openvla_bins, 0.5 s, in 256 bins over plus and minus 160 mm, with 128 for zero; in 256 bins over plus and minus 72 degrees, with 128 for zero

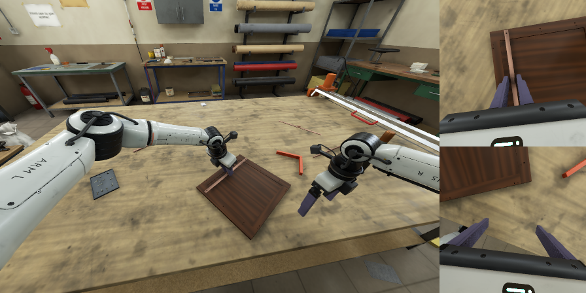R 342 203 519, 0 78 63, 91 -26 33, 128. L 41 118 701, 26 57 78, 71 43 -56, 22. Base. Camera 1317, 0 -78 -62

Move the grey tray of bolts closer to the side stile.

128 128 128 128 128 128 255 128 106 110 128 128 128 61 128 128 128
